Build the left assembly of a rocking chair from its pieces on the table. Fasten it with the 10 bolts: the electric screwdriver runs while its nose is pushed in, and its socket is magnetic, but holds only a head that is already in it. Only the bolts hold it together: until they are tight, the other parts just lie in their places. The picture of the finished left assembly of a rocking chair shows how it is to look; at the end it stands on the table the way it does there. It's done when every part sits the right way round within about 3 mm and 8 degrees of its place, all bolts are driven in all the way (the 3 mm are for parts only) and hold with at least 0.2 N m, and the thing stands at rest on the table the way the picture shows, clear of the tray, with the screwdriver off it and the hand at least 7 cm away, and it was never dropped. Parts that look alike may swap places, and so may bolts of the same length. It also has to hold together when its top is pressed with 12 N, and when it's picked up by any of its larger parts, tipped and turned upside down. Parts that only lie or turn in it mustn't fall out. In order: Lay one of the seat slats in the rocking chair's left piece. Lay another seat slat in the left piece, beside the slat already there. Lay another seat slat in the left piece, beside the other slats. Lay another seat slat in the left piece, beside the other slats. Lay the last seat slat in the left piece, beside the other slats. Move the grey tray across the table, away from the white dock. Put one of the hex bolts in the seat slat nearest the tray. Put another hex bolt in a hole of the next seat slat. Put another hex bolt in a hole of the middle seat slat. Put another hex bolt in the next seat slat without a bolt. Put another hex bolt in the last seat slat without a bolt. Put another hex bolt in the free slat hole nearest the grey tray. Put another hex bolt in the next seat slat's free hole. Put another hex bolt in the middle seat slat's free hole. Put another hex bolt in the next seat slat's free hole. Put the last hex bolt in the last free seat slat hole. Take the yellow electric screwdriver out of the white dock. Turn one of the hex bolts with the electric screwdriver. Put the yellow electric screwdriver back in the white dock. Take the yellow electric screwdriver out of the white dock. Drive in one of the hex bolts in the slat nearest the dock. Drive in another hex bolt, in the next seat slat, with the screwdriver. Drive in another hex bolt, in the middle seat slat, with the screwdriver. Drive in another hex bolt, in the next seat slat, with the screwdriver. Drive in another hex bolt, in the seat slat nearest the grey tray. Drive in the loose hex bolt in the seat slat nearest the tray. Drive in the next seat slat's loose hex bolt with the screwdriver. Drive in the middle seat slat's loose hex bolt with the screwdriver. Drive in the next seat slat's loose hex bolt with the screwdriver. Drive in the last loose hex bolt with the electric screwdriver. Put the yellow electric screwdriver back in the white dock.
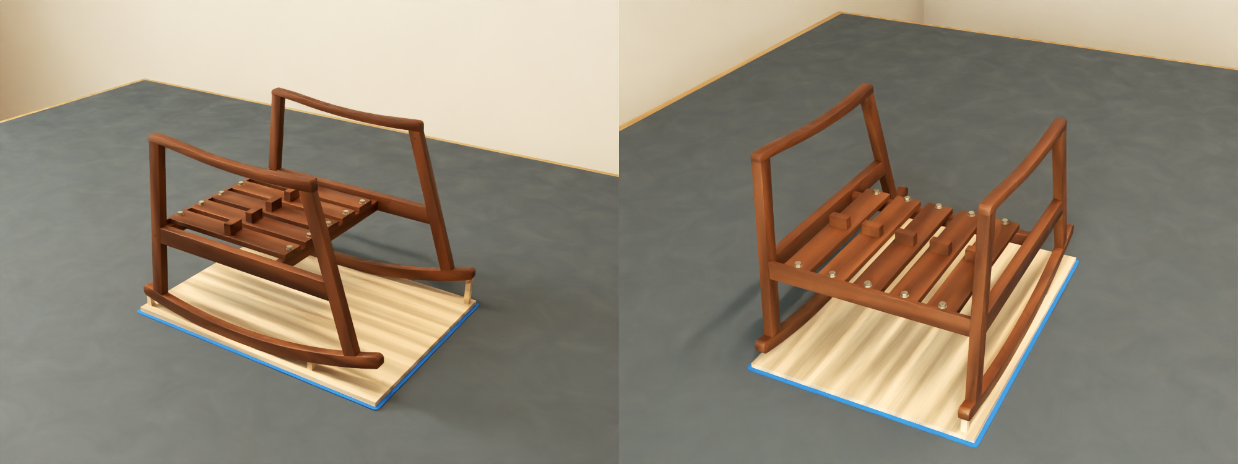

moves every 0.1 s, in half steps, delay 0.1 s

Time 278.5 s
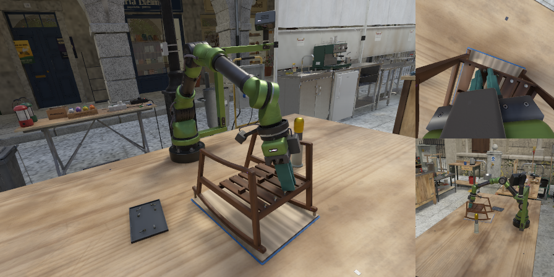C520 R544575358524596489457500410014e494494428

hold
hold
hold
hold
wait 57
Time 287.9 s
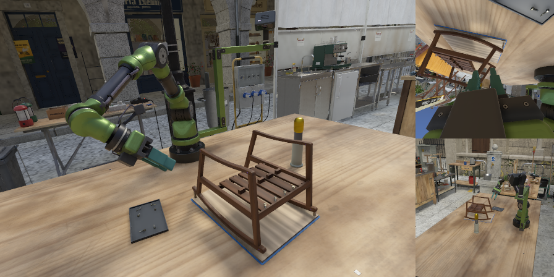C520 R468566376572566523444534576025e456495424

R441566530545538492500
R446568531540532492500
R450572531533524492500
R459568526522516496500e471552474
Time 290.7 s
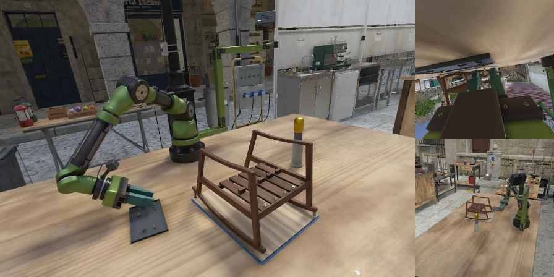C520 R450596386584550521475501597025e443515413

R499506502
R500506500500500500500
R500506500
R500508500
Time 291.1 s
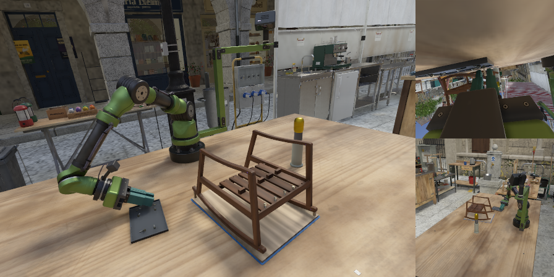C520 R450598387584550521476500597011e443515413

R500508500
R502506501
R502506501
hold
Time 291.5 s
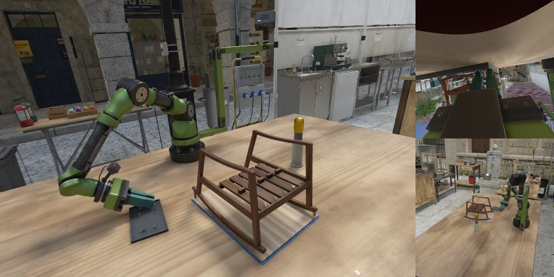C520 R450599387584550521476500597011e443516412

hold
R500502500500500500489
hold
hold
hold
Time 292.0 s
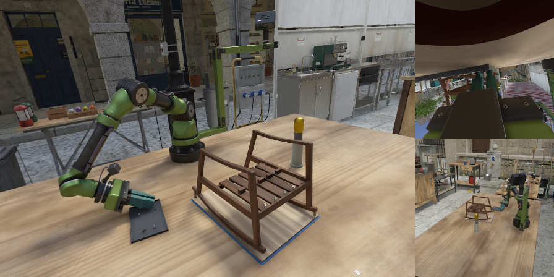C520 R450599387584550521476500597006e443517412

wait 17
R500500500
R500490500
R502476501
R515456501496496500500
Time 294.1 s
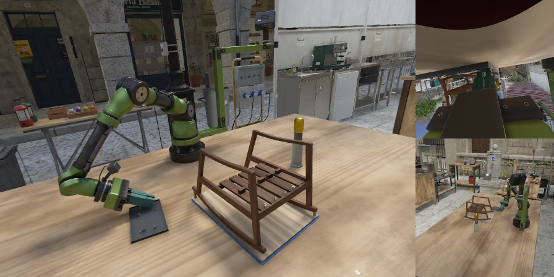C520 R450597387584550521476500597006e443515413

R532440503490490502500
R552436509478478502500
R564438511470468502500
R566448512463462501500
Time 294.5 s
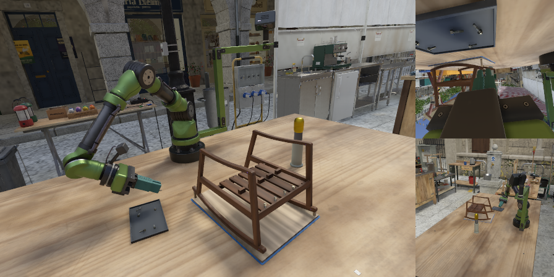C520 R460584389580555525462514591006e452501419

R562456512460458499500
R559460513459454497500
R557462512461454498500
R557462512462454496500
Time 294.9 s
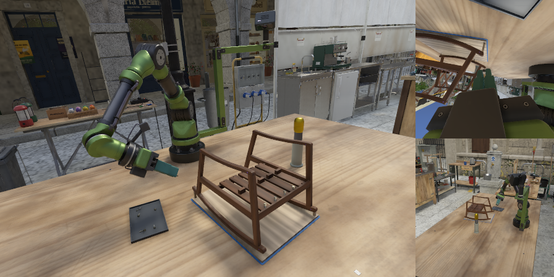C520 R473575391570563532435539566006e460490428

R557460507463454494500
R558462505463454494500
R555464506463454494500
R556462504463452492500
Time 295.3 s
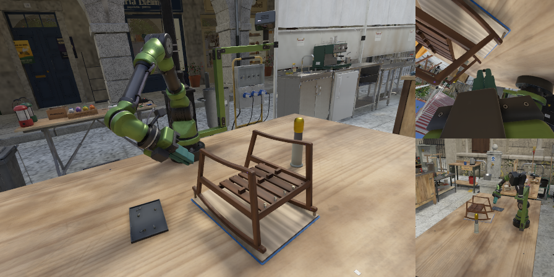C520 R486567393561571536421555526006e465484436

R556462500464452491500
R556464497466452491500
R555466495466452491500
R554470492467452490500
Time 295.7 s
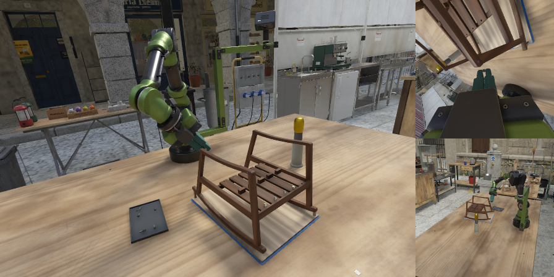C520 R498559392552577537423561481006e469481441

R556474488467450490500
R557478485467450490500
R558482480467450490500
R556490475469450491500
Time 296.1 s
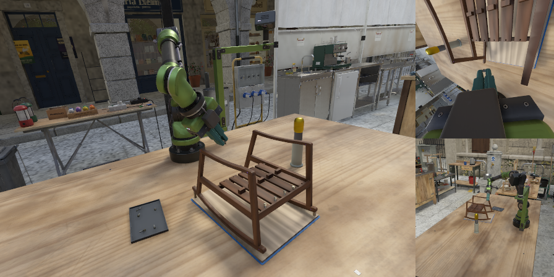C520 R510554389544582536443556440006e472481441

R555498472469450491500
R553504471469450491500
R552508469471450492500
R551512468471448492500
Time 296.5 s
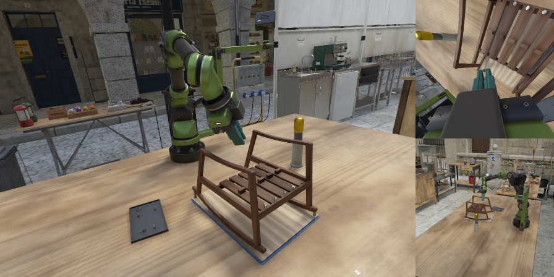C520 R522554382536588532476542412006e476485435

R547516466471448492500
R548520464470448493500
R549524462471448494500
R549528462471448494500
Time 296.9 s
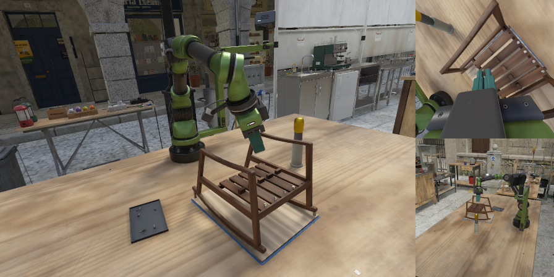C520 R533558375529592525515522404006e481491428

R550532460471448496500
R553536458474452498500
R558540458479458498500
R551536463485470499500
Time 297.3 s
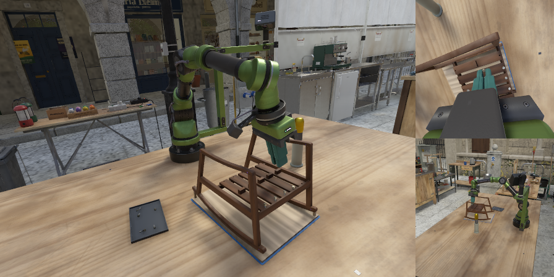C520 R545566366523596517550504413006e489501420

R539528473491484500500
R525520482496494500500
R517516489
R510512494
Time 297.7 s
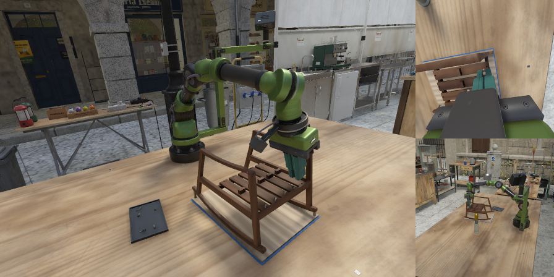C520 R551571361522596515557500418006e495509417

R504510497
R500508500
R499508502
hold
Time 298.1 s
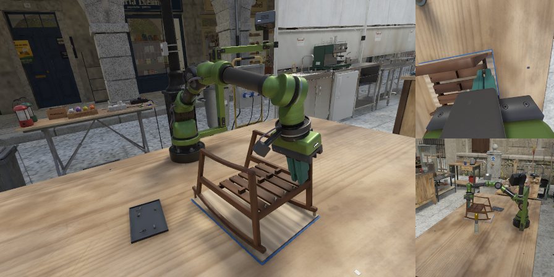C520 R551573361522596515556500417006e495510416

hold
R500500500
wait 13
R500504500
R500506500
hold
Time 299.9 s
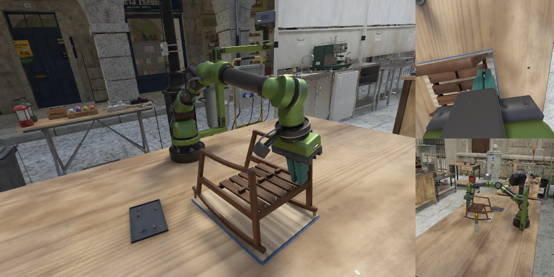C520 R551574361522596515556500417006e495510416

R500504500
R500504500
R500504500
R500504500
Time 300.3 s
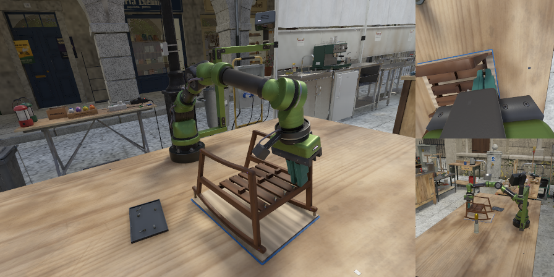C520 R551574361522596515556500417006e495510416

R500504500
R500504500
hold
R500500500
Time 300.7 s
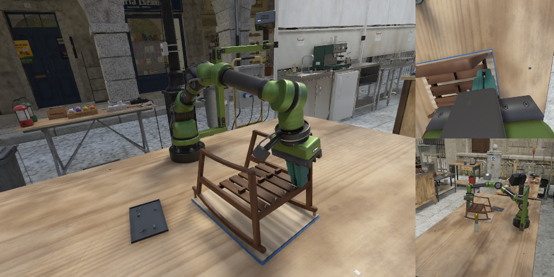C520 R551575361522596515556500417006e495510416

hold
R500500500500500500514
R500500500500500500508
hold
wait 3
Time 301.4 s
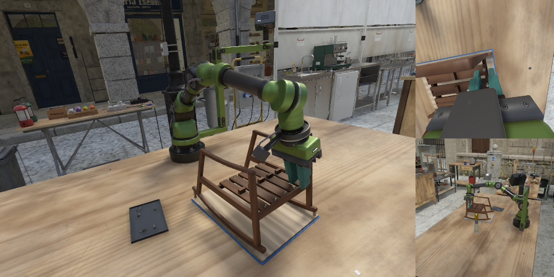C520 R551575361522596515556500417014e495510416

hold
hold
hold
hold
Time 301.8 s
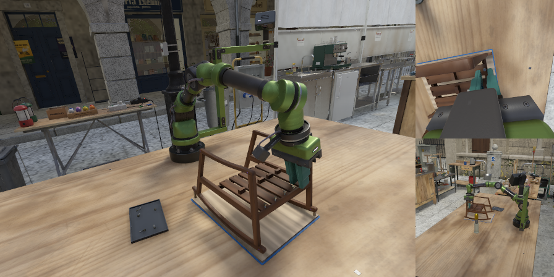C520 R551575361522596515556500417014e495510416

hold
hold
hold
hold
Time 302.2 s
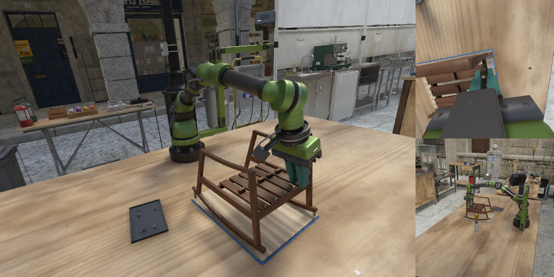C520 R551575361522596515556500417014e495510416

hold
hold
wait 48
R501498498
R499488497
